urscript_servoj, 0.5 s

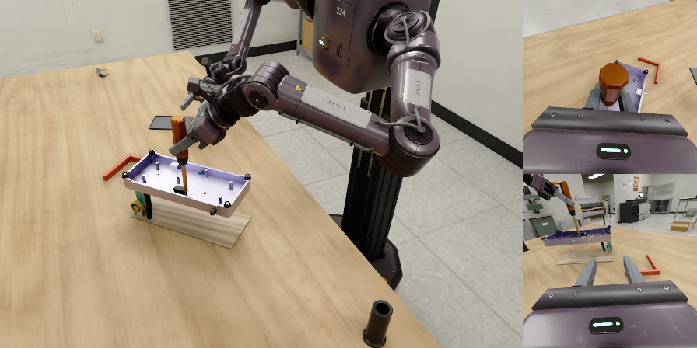R joints 52 82 -108 107 37 24 -114, 477 -242 159, 70 71 -11, 71 -70 -1, 50. L joints 55 51 -49 109 -55 -27 91, 607 118 264, 66 -40 -64, -52 -86 0, 29. Torso joints 728. Base. Camera 757 924 782, -33 -73 -60, -91 41 0
servoj([0.9025, 1.4265, -1.8785, 1.8735, 0.6489, 0.4272, -1.9922]) # right
rq_move(140) # right
servoj([0.9552, 0.8857, -0.8619, 1.9006, -0.9559, -0.4708, 1.5821]) # left
rq_move(188) # left
set_torso([0.728])
set_base([0.000, 0.000, 0.0000])

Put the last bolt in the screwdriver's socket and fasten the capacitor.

servoj([0.9498, 0.8863, -0.8633, 1.9005, -0.9481, -0.4722, 1.5759]) # left
rq_move(209) # left
set_base([0.000, 0.000, -0.0002])
